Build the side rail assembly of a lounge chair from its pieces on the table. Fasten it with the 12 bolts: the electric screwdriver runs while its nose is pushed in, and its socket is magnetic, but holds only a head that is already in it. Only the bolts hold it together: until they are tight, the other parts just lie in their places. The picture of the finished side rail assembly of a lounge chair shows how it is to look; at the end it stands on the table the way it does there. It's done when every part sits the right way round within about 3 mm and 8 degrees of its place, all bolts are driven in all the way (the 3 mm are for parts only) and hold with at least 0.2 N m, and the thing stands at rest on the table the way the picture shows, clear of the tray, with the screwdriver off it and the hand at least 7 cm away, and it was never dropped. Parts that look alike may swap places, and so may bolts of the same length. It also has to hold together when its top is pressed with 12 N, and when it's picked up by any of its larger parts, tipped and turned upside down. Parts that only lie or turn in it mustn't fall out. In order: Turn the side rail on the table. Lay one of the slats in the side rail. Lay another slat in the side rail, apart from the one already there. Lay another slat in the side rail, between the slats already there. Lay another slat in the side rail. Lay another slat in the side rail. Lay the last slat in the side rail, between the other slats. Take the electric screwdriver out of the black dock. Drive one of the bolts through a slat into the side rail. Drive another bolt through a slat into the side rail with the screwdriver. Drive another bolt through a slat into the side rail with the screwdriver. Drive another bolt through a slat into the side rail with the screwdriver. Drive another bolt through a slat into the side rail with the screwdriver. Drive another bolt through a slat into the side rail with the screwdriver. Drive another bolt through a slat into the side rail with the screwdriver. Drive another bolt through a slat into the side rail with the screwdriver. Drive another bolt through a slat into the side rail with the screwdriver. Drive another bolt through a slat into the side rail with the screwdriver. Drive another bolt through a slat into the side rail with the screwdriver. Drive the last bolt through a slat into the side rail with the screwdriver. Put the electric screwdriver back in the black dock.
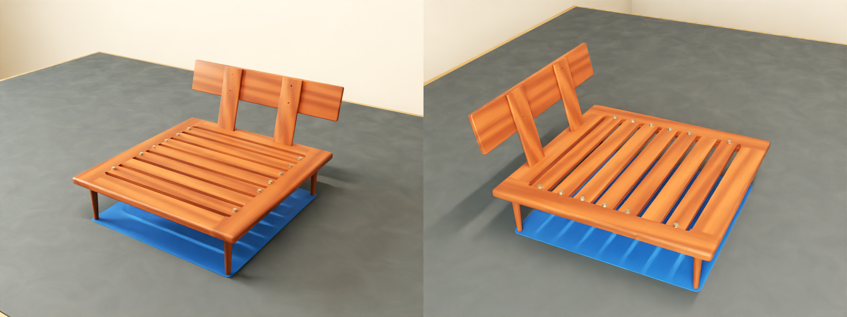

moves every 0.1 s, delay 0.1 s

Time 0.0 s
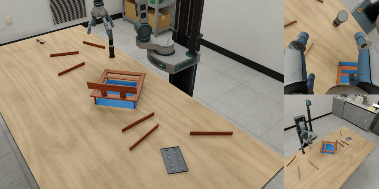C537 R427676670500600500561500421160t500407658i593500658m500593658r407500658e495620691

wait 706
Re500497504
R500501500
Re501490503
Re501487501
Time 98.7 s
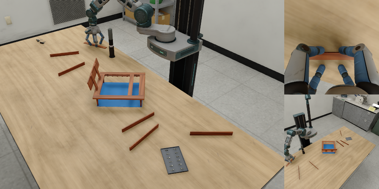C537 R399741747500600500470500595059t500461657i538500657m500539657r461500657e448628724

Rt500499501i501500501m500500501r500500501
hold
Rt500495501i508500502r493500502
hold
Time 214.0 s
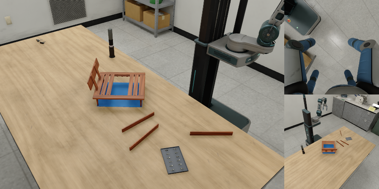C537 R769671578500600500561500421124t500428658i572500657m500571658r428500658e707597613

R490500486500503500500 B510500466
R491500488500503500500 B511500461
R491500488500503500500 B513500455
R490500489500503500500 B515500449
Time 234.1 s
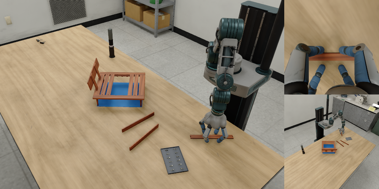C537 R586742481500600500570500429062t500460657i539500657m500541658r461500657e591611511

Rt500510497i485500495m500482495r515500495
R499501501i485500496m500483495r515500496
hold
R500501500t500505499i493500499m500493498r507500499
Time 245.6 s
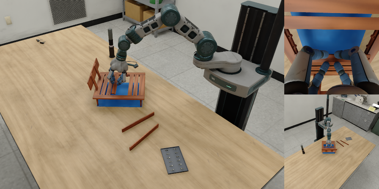C537 R457722576477597498430481431028t500476654i523500654m500522654r478500654e533620579

hold
R500500500
R500500501
R500500502
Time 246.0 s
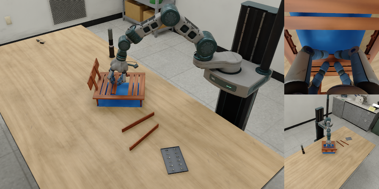C537 R457722577476597497430481431028t500476654i523500654m500522654r478500653e533620580

R500501501501500500500
R500503500502500500500
R500503500503500500500
R500502500
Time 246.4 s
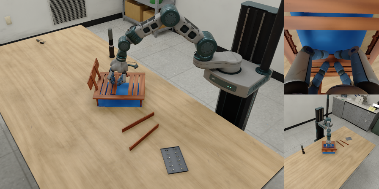C537 R457723577476597499430482430028t500476654i523500654m500522654r478500653e532620579

R499501500
hold
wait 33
Rt500501500i495500498m500496499r503500499
Rt500498502i499500500m500500501r499500501
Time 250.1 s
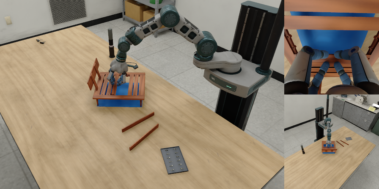C537 R456724577476597500430483430028t500476654i523500654m500522654r478500653e532621579

R501499501t500494503i506500502m500507503r492500503
R501498501t500492503i509500503m500510504r489500504
R501496500t500491502i511500503m500512503r488500503
R502493499
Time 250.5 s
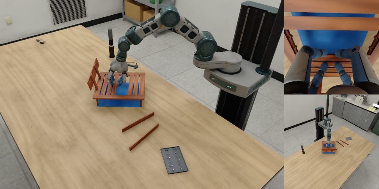C537 R457723577476597500430483430041t500469657i529500657m500529657r471500657e532620579

R502492499t500497500m500504500
Ri502500500
hold
R500500500
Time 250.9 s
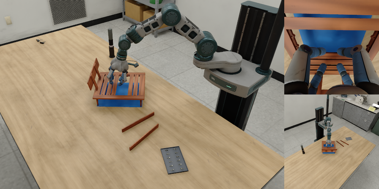C537 R457721577476597500430483430051t500465657i535500658m500535657r465500657e534619579

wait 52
R501498499
R502491498
R503485493500501499500t500498500i502500500m500502500r498500500
R503483480499504498500
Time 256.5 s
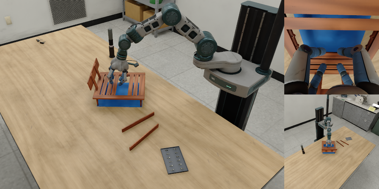C537 R458718576476597500430483430051t500465657i535500657m500535657r465500657e535617578

R503483464497507497500t500493500i507500500m500507500r493500500
R506485452496509496500t500493500i507500500m500507500r493500500
R509487448496511496500t500494500i506500500m500507500r494500500
R512492445497511496500t500492500i509500500m500509500r491500500
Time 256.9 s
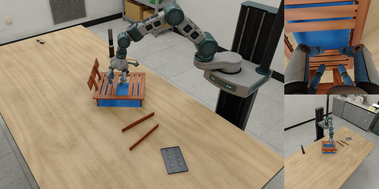C537 R460712561481598498422483439064t500458657i541500658m500541657r459500658e537616569

R514497443497511495500i507500500r493500500
R514502445497512495500t500489500i511500500m500511500r489500500
R515504448498512495500t500495500i506500500m500506500r494500500
R516505448498512496500t500491500i509500500m500510500r491500500
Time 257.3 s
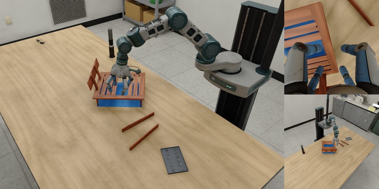C537 R465710540486599497413486452080t500450657i549500658m500549657r451500658e538617559

R518505447498511496500i507500500
R521503448499511495500m500505500r495500500
R525502450500511495500
R528503452500512496500
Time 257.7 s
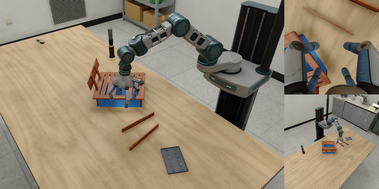C537 R474712516493600497405492470097t500442657i558500658m500558657r443500658e541621543

R530505454500511496500
R527503459501510496500
R523501465501509497500
R518499472501508498500
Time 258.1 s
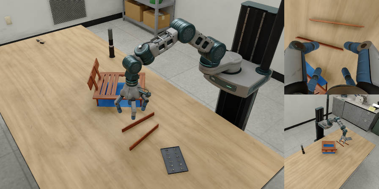C537 R484714499497600499401497484098t500441657i558500658m500558657r442500658e544623535

R515500478501506498500
R511500484500504499500
R509500489500502499500
R505499495
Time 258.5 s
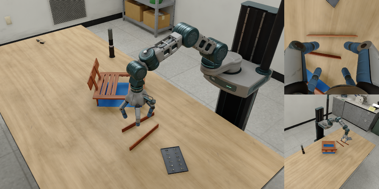C537 R491714489500600500400500494098t500441657i558500658m500558657r442500658e547624528

hold
hold
hold
hold
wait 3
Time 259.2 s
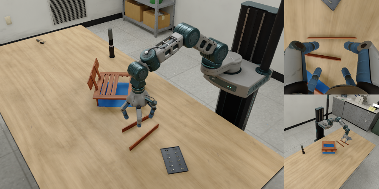C537 R492714488500600500400500494098t500441657i558500658m500558657r442500658e547624528

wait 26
R501506499
R503513497
R506523495
R509530493
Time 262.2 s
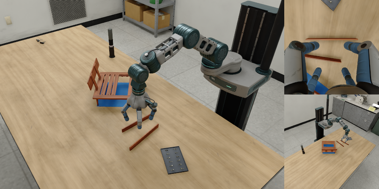C537 R493719487500600500400500494098t500441657i558500658m500558657r442500658e547626526

R510535493
R508537493
R504535496
R501529498
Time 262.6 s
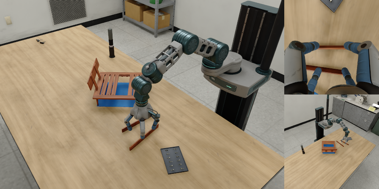C537 R496732485501600501400501494098t500441657i558500658m500558657r442500658e546631523

R500521500
R500515500
R500509500
hold
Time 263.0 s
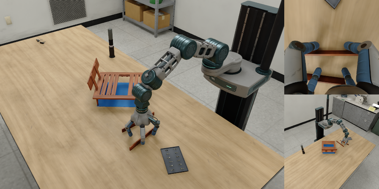C537 R496741484500600500400500494098t500441657i558500658m500558657r442500658e544637521

hold
Rt500502500i498500500m500498500r502500500
Rt500512500i488500500m500488500r512500500
hold
Rt500501500i498500500m500498500r502500500
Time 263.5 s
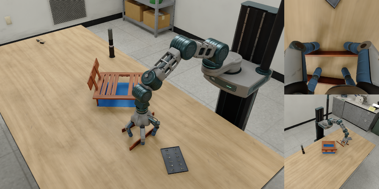C537 R496741484500600500400500494092t500445658i556500658m500555658r445500658e544637521

Rt500504499i493500499m500493499r507500499
Rt500509498i487500497m500487497r513500497
Rt500514498i481500496m500481496r519500496
Rt500511498i485500496m500485496r515500496
